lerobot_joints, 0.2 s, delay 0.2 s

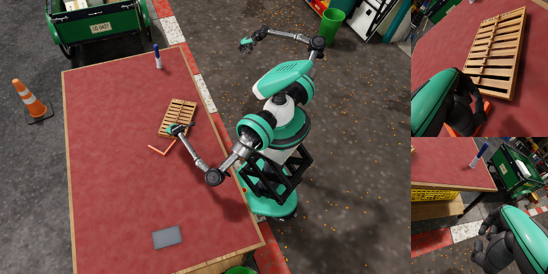R joints -13 110 28 104 103 -53 9, 540 -348 263, 0 0 -100, 97 26 0, 2, tips 18 34 106, 18 59 108, 6 43 74, -10 40 66, -21 39 59. L joints 14 55 5 108 64 -73 -8, 502 364 81, -4 -1 -100, -93 35 3, 0, tips 18 -39 106, 19 -52 107, 7 -43 71, -10 -40 63, -22 -39 57. Torso joints 202. Base. Camera -342 995 1579, 39 -41 -83, -74 -67 -2
{"right_j1.pos": -12.9, "right_j2.pos": 110.3, "right_j3.pos": 28.5, "right_j4.pos": 103.7, "right_j5.pos": 103.3, "right_j6.pos": -52.9, "right_j7.pos": 9.5, "right_grip.pos": 2, "right_thumb_x.pos": 17.6, "right_thumb_y.pos": 34.1, "right_thumb_z.pos": 106.4, "right_index_x.pos": 18.2, "right_index_y.pos": 59.3, "right_index_z.pos": 107.6, "right_middle_x.pos": 6.2, "right_middle_y.pos": 43.1, "right_middle_z.pos": 73.6, "right_ring_x.pos": -9.9, "right_ring_y.pos": 40.2, "right_ring_z.pos": 66.2, "right_little_x.pos": -21.5, "right_little_y.pos": 38.9, "right_little_z.pos": 59.2, "left_j1.pos": 13.9, "left_j2.pos": 54.5, "left_j3.pos": 5.1, "left_j4.pos": 108.2, "left_j5.pos": 63.5, "left_j6.pos": -73.5, "left_j7.pos": -7.7, "left_grip.pos": 0, "left_thumb_x.pos": 17.7, "left_thumb_y.pos": -38.7, "left_thumb_z.pos": 105.8, "left_index_x.pos": 19.1, "left_index_y.pos": -52.0, "left_index_z.pos": 107.4, "left_middle_x.pos": 6.6, "left_middle_y.pos": -43.2, "left_middle_z.pos": 71.3, "left_ring_x.pos": -10.1, "left_ring_y.pos": -40.1, "left_ring_z.pos": 63.1, "left_little_x.pos": -21.5, "left_little_y.pos": -39.1, "left_little_z.pos": 57.4, "t1.pos": 202.2, "forward.pos": 0.0, "left.pos": 0.0, "turn_left.pos": 0.0}

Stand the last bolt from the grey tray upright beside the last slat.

{"right_j1.pos": -12.9, "right_j2.pos": 110.2, "right_j3.pos": 28.5, "right_j4.pos": 103.7, "right_j5.pos": 103.4, "right_j6.pos": -52.8, "right_j7.pos": 9.4, "right_grip.pos": 2, "right_thumb_x.pos": 17.7, "right_thumb_y.pos": 34.9, "right_thumb_z.pos": 106.1, "right_index_x.pos": 18.2, "right_index_y.pos": 59.3, "right_index_z.pos": 107.6, "right_middle_x.pos": 6.2, "right_middle_y.pos": 43.1, "right_middle_z.pos": 73.3, "right_ring_x.pos": -9.9, "right_ring_y.pos": 40.2, "right_ring_z.pos": 66.2, "right_little_x.pos": -21.4, "right_little_y.pos": 38.9, "right_little_z.pos": 58.8, "left_j1.pos": 34.2, "left_j2.pos": 46.3, "left_j3.pos": -14.4, "left_j4.pos": 101.1, "left_j5.pos": 61.6, "left_j6.pos": -76.6, "left_j7.pos": -13.0, "left_grip.pos": 0, "left_thumb_x.pos": 17.8, "left_thumb_y.pos": -39.0, "left_thumb_z.pos": 105.7, "left_index_x.pos": 19.1, "left_index_y.pos": -52.1, "left_index_z.pos": 107.9, "left_middle_x.pos": 6.5, "left_middle_y.pos": -43.1, "left_middle_z.pos": 71.8, "left_ring_x.pos": -10.2, "left_ring_y.pos": -40.2, "left_ring_z.pos": 62.8, "left_little_x.pos": -21.2, "left_little_y.pos": -39.1, "left_little_z.pos": 57.5, "t1.pos": 202.2, "forward.pos": 0.1, "left.pos": 0.0, "turn_left.pos": 0.0}
